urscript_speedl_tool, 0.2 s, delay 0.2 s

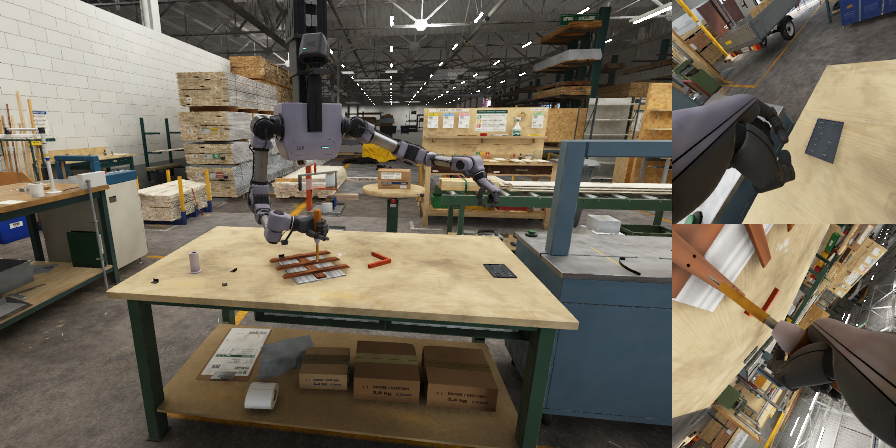R -26 434 1453, 89 17 -43, 40 17 90, 0, tips 36 62 104, 21 36 69, 5 35 70, -10 31 65, -25 29 63. L 688 367 1654, -8 99 -8, -69 0 72, 2, tips 16 -34 108, 22 -59 110, 5 -44 74, -11 -40 66, -27 -38 59. Base. Camera 1384, 0 26 97, 100 0 0

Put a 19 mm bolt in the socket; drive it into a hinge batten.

speedl(in_tool([0.000, 0.000, 0.000, 0.00, 0.00, 0.00]), a=5) # right
rq_move(255) # right
set_thumb([0.000, 0.000, 0.000]) # right
set_index([0.000, 0.000, 0.000]) # right
set_middle([0.000, 0.000, 0.000]) # right
set_ring([0.000, 0.000, 0.000]) # right
set_little([0.000, 0.000, 0.000]) # right
speedl(in_tool([-0.038, -0.016, 0.102, -0.01, -0.08, -0.03]), a=5) # left
rq_move(251) # left
set_thumb([0.000, 0.000, 0.000]) # left
set_index([0.000, 0.000, 0.000]) # left
set_middle([0.000, 0.000, 0.000]) # left
set_ring([0.000, 0.000, 0.000]) # left
set_little([0.000, 0.000, 0.000]) # left
set_base([0.000, 0.000, 0.00])
